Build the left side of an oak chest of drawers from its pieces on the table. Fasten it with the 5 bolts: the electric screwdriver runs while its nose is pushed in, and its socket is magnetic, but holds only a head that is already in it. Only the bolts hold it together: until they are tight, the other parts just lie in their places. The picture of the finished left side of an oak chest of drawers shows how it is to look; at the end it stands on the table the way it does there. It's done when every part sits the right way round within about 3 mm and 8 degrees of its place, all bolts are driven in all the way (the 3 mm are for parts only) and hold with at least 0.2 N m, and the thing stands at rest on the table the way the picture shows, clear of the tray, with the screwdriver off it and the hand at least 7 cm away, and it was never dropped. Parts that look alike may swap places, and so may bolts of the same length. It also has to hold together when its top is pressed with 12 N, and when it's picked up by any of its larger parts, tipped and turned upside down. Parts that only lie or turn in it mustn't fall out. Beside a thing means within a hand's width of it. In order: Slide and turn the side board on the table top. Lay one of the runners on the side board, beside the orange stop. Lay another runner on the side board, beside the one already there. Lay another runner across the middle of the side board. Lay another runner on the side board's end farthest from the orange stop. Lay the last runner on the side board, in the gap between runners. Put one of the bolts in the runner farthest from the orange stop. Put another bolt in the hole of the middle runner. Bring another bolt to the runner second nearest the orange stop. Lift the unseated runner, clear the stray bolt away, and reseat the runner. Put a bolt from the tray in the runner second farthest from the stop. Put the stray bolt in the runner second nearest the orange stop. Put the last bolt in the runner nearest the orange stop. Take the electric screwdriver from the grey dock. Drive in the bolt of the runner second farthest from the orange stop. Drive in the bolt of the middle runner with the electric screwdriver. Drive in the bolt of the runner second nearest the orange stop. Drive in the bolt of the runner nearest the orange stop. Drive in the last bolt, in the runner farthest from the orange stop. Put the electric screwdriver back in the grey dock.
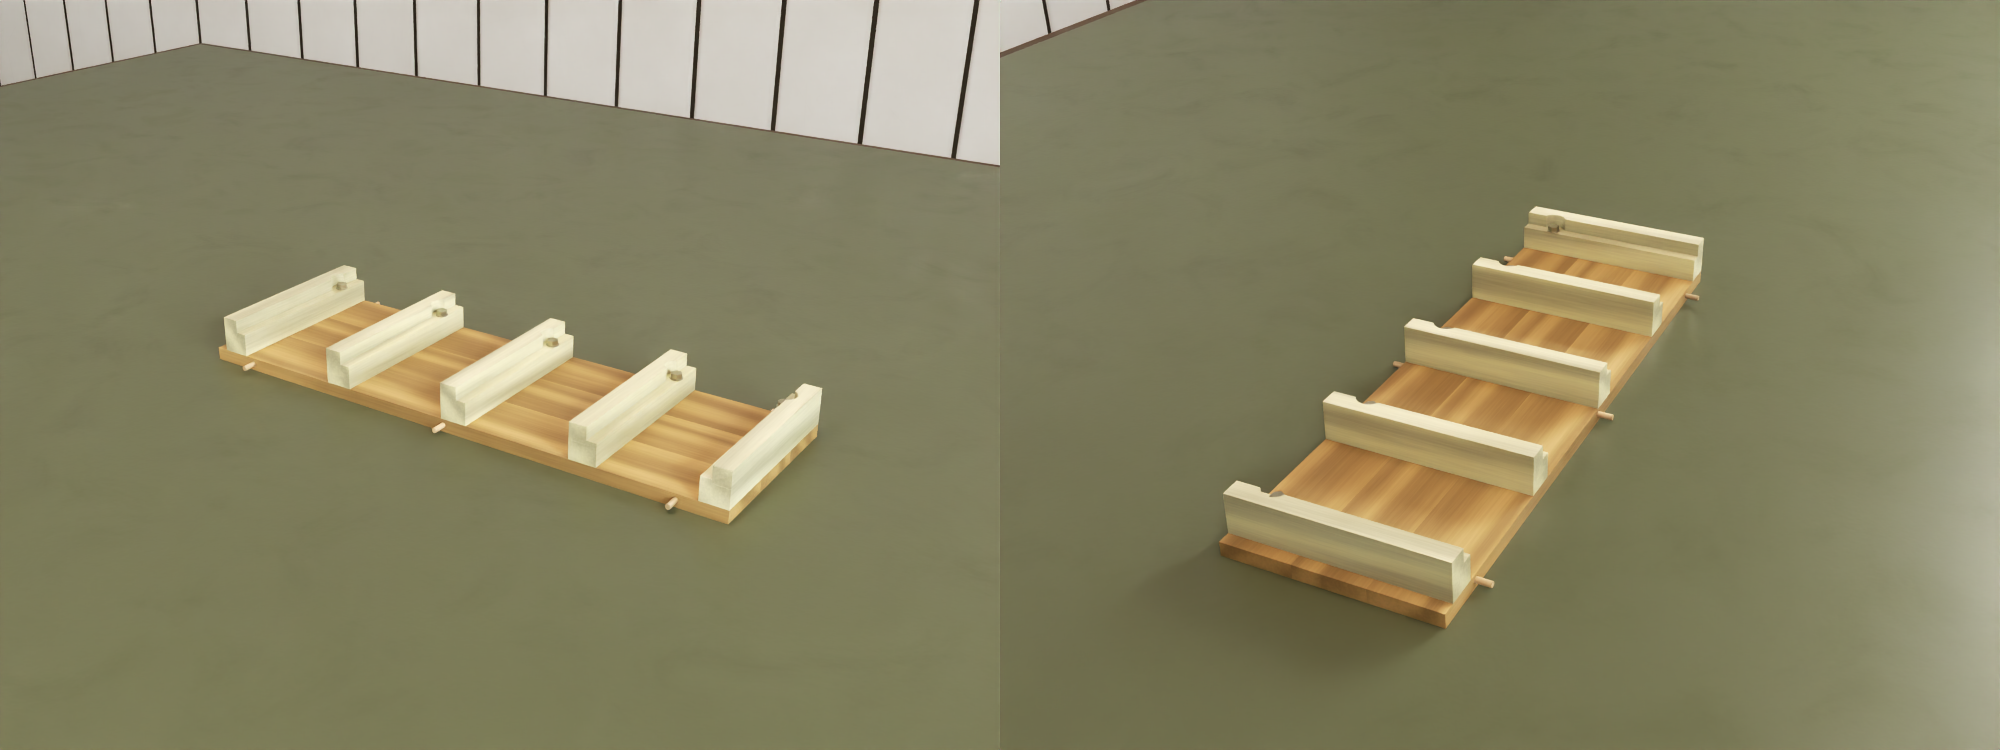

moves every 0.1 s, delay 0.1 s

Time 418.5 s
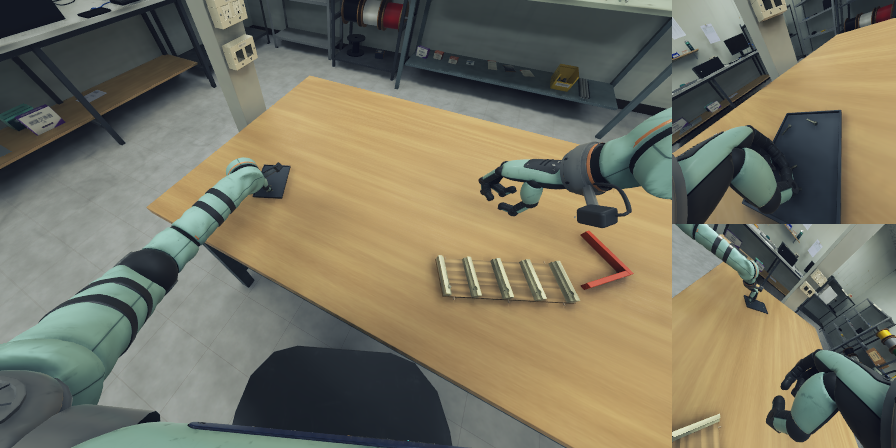C556 R568581313500600500450500587004t515528591i515552592m505536563e628525238 L443644384530594518564495423000t515467590i516456591m506463558e414597289 E504548

L499501499m500500497
L499499499
L498496498m500500498
L497492497t501496498m500500498
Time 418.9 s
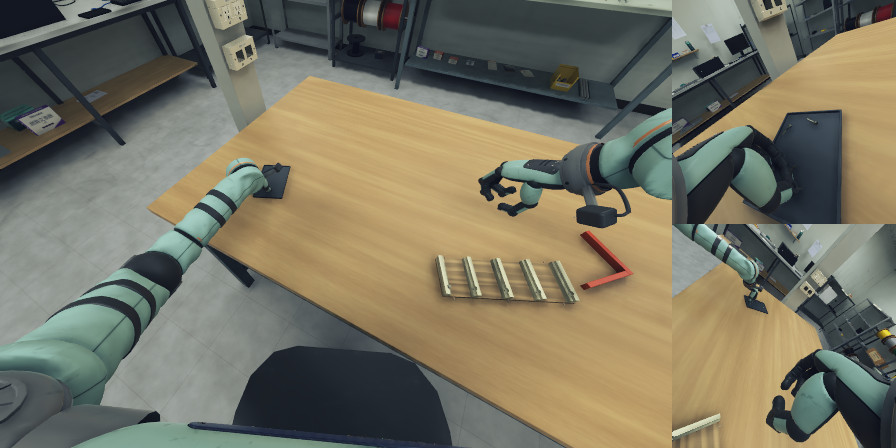C556 R568581313500600500450500587004t515528591i515552592m505536563e628525238 L442644383529594518564495423000t515466590i516456591m506463555e415598288 E504548

L496488496i501503498
L495486494
L494485493
L494487493
